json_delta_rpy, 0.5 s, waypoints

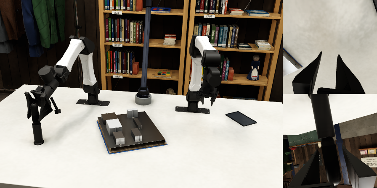R 542 -428 136, 87 -24 -43, 26 96 -1, 60. L 280 360 152, 0 -1 -100, 26 97 -1, 40. Camera 1689 208 791, -91 -12 -40, -14 99 2

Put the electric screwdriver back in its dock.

{"right": {"position": {"x": -21.3, "y": 7.0, "z": 12.1}, "rotation": {"roll": -0.1, "pitch": -0.2, "yaw": 0.1}}, "left": {"position": {"x": 0.0, "y": -0.2, "z": -0.1}, "rotation": {"roll": 0.0, "pitch": 0.0, "yaw": -0.1}}}
